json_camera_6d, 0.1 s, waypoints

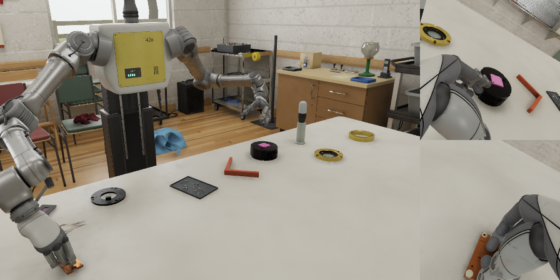R -355 302 855, 19 84 50, 72 22 -66, 1, tips 18 39 123, 19 63 124, 7 48 73, -11 45 65. L 199 -111 1625, -66 62 -41, -70 -33 63, 104, tips 9 10 133, 25 -112 135, 6 -113 135, -11 -113 131. Base. Camera 583, -2 -94 -35
{"right": {"position": [-0.355, 0.302, 0.855], "rotation": [0.666, -0.487, 0.566, 0.721, 0.223, -0.656], "gripper": 0.001, "thumb": [0.018, 0.039, 0.123], "index": [0.019, 0.063, 0.124], "middle": [0.007, 0.048, 0.073], "ring": [-0.011, 0.045, 0.065]}, "left": {"position": [0.199, -0.111, 1.625], "rotation": [-0.257, -0.708, -0.658, -0.703, -0.330, 0.630], "gripper": 0.104, "thumb": [0.009, 0.010, 0.133], "index": [0.025, -0.112, 0.135], "middle": [0.006, -0.113, 0.135], "ring": [-0.011, -0.113, 0.131]}, "base": [0.000, 0.000, 0.000]}

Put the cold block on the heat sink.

{"right": {"position": [-0.355, 0.300, 0.854], "rotation": [0.659, -0.488, 0.572, 0.727, 0.222, -0.649], "gripper": 0.000, "thumb": [0.019, 0.049, 0.119], "index": [0.021, 0.052, 0.119], "middle": [0.007, 0.048, 0.071], "ring": [-0.011, 0.045, 0.064]}, "left": {"position": [0.198, -0.111, 1.624], "rotation": [-0.262, -0.705, -0.659, -0.704, -0.328, 0.630], "gripper": 0.104, "thumb": [0.009, 0.010, 0.133], "index": [0.025, -0.112, 0.135], "middle": [0.007, -0.113, 0.135], "ring": [-0.011, -0.113, 0.131]}, "base": [0.000, -0.001, 0.000]}
